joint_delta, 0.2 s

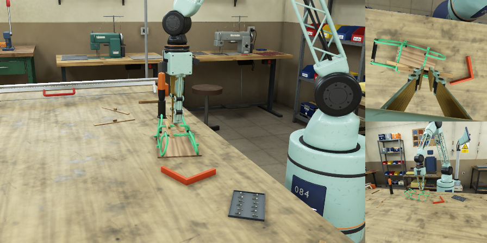R joints 58 21 129 3 30 144, 327 -454 145, 2 2 -100, 43 90 3, 16. Torso joints 9. Base. Camera 1216 564 547, -64 -71 -30, -74 67 1

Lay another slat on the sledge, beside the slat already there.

R535510480465508555493 B500500500
